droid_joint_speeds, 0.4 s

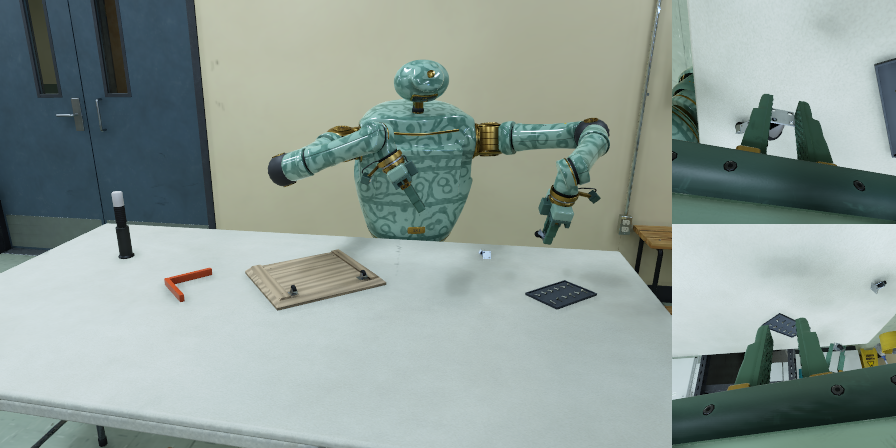R joints 96 39 -65 111 -116 92 142, 522 -62 213, 16 52 -84, -98 16 -9, 24. L joints 119 53 -112 96 -103 112 82, 481 300 105, -34 -6 -94, 93 -19 -33, 23. Torso joints 199. Base. Camera 1797 -310 578, -95 2 -30, 3 100 -2

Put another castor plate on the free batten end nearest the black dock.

[-0.25, -0.44, -0.05, -0.01, -0.29, -0.61, -0.28, 0.78, -0.29, -0.49, 0.28, -0.62, 0.53, 0.06, -0.46, 1.00, 0.000, 0.000, 0.000, 0.000]
